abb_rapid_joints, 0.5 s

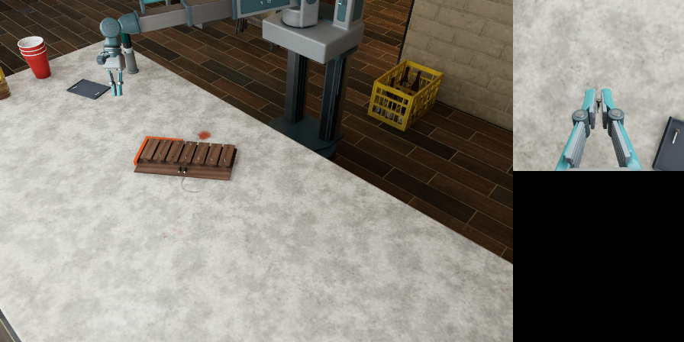R joints 22 89 160 160 25 -79 118, 846 -213 67, 31 32 -89, 62 -78 -7, 6. Torso joints 555. Base. Camera 1465 1122 936, -52 -51 -68, -70 72 0
MoveAbsJ [21.5,88.9,160.1,160.1,24.9,-79.2,118.2], vmax, fine, tool0;
g_MoveTo 6.1;
Set_torso [555.0];
Set_base [0.0,0.0,0.0];

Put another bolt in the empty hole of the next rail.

MoveAbsJ [15.5,86.0,119.7,119.6,42.7,-69.0,112.0], vmax, fine, tool0;
g_MoveTo 0.0;
